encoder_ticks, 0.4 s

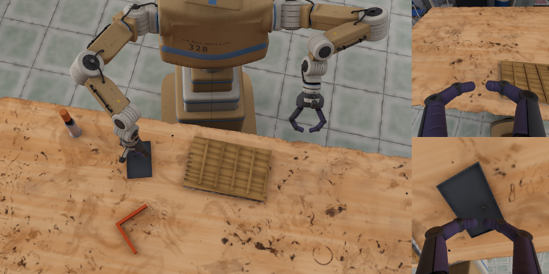R joints 116 35 -127 93 -65 18 -98, 436 -315 37, -1 3 -100, -45 -89 -2, 9, tips 0 -13 130, 0 12 130. L joints 141 56 -114 138 -70 -17 -105, 458 297 233, 74 -6 -67, -9 -100 0, 17, tips 0 17 130, 0 -16 130. Torso joints 379. Base. Camera 1052 -116 1742, -37 4 -93, 5 100 2
3368,2451,607,3104,1310,2250,935,9,0,-13,130,0,12,130,3652,2682,755,3616,1256,1850,853,17,0,17,130,0,-16,130,379,0,0,2048

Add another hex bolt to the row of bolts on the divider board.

3365,2460,625,3102,1281,2236,888,9,0,-13,130,0,12,130,3659,2681,759,3614,1252,1859,853,17,0,17,130,0,-16,130,376,0,0,2048
